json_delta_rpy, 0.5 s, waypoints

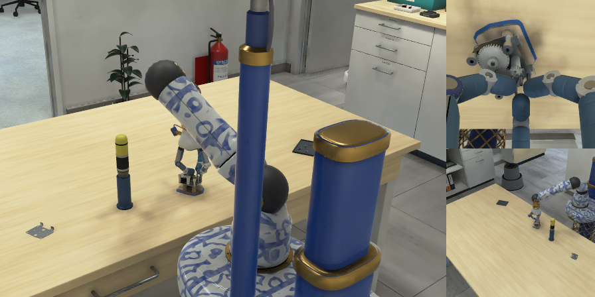R 509 -137 61, -9 -6 -99, -41 -91 10, 9, tips 0 -14 134, 10 6 133, -10 6 134. Base. Camera -746 758 884, 71 -56 -43, -61 -79 3

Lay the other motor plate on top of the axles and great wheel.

{"arm": {"position": {"x": -0.3, "y": -0.5, "z": 18.5}, "grip": 0.24, "thumb": {"thumb_x": 0.0, "thumb_y": -11.5, "thumb_z": -0.8}, "index": {"index_x": 11.7, "index_y": 6.3, "index_z": 0.0}, "middle": {"middle_x": -11.5, "middle_y": 6.2, "middle_z": -0.7}}}
